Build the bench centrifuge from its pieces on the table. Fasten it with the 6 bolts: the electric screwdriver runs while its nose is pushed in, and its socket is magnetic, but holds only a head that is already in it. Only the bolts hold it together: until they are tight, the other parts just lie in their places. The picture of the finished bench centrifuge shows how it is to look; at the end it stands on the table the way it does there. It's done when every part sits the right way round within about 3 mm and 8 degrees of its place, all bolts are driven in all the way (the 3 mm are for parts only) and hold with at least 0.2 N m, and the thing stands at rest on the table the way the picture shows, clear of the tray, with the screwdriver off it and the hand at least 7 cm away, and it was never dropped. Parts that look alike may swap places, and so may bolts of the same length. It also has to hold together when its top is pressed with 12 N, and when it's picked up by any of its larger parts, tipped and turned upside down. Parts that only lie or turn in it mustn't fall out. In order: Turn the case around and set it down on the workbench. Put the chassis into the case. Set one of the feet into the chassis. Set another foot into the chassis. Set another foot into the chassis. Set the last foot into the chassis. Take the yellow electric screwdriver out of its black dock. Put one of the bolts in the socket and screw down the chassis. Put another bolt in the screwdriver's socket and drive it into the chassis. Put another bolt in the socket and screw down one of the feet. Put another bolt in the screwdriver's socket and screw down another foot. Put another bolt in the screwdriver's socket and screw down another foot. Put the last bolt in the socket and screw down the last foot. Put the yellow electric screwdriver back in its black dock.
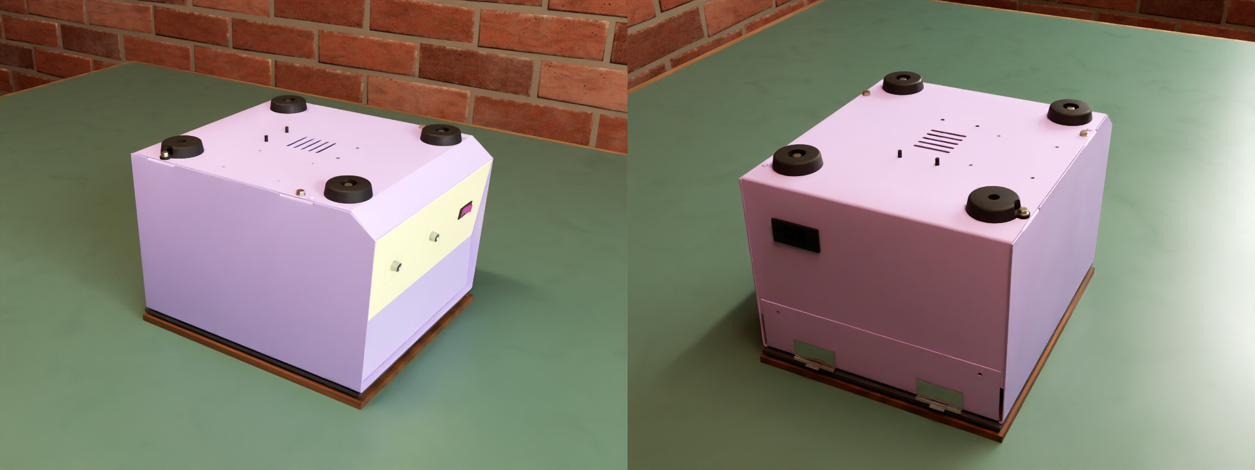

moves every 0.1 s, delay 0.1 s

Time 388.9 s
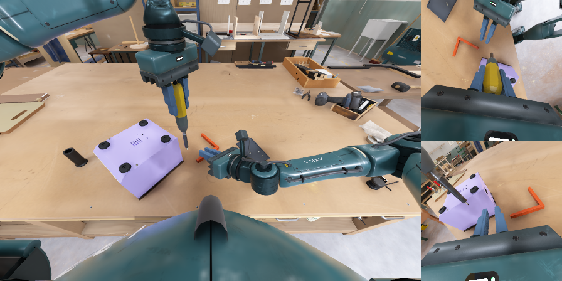C546 R493596326434538564574527561015e604558295 L480552325500600500445500416029e410514300 E500546

R524510515480522505497 L481499517
R523508515481523505500 L480499516
R522509514481523505500 L480498516e491500495
R522509514483523506500 L480499515
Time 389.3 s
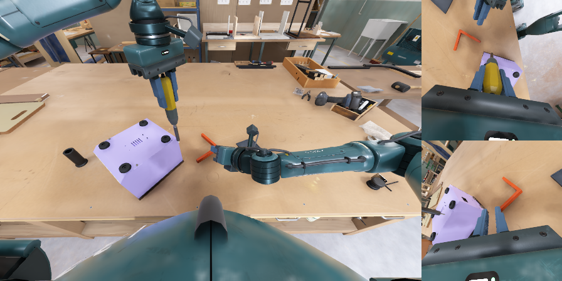C546 R503600333452555568586546523016e604558294 L472551332500600500446500416029e406515299 E500546

R524509513484524506500 L480498516
R525510512484525506500 L480499516
R524509512485526506500e497499503 L480499516
R523508512486526507500 L480500516e494498496
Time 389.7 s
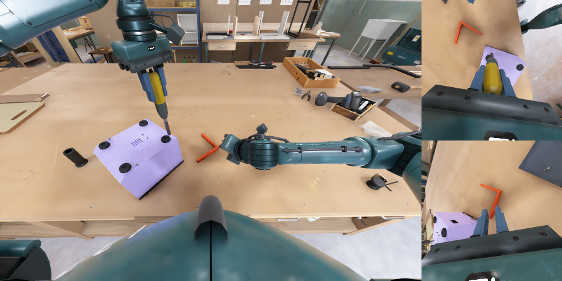C546 R514604340473570566580554475016e604558295 L462551339500600500446500416029e403517297 E500546

R522507511487526507500 L481500516e495493494
R523509510487527507500 L481499516
R522510511488527507504 L480498516
R522509511489527507500 L480499516
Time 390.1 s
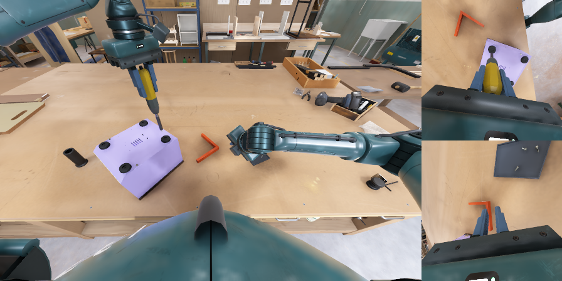C546 R522607344488580559560553441016e603559295 L455551345500600500445500416029e401515295 E500546

R522510510489527507497 L481499515
R521510510490527507500 L481499515
R521510511490528507500 L480500516e499499499
R520509510491528507500 L481500516
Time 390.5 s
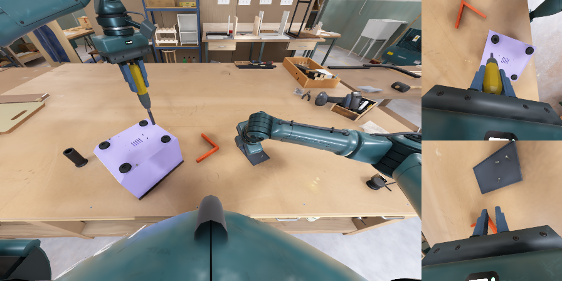C546 R532611350501588547525546415017e602561295 L446551352500600500446500416029e400516295 E500546

R520509510491527507500 L482498516501500500500
R519509509492527507500 L482499516
R519509509492528507500 L480500517
R518510509492528507500 L481501516
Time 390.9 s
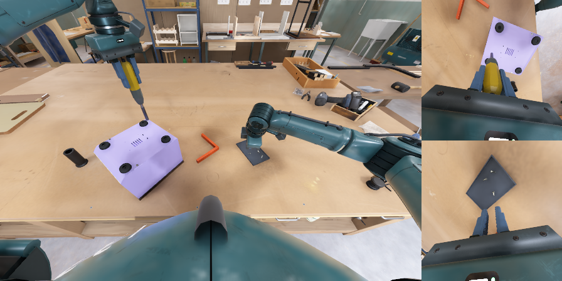C546 R540615355508594533483534407017e600564296 L438552359500600500446500416029e401517296 E500546

R518511509492529508500 L482500514
R517512509493528508500 L484501512
R517512509493528507500 L486502511
R516515508492528507500e495503502 L488503510
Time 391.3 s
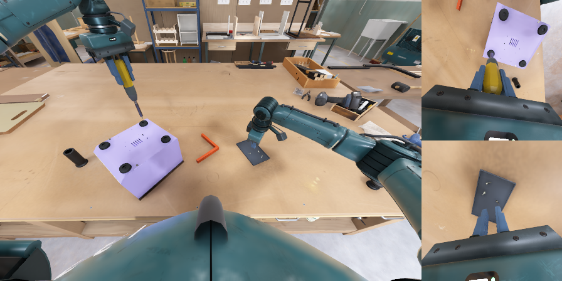C546 R548620359507598518443519420017e598566296 L430552365500600500446500416029e403518297 E500546

R514516508493528508500 L490503508
R512514507494524507500 L492503506
R509511505495519505500 L494503505
R505506503497511503500 L496502503
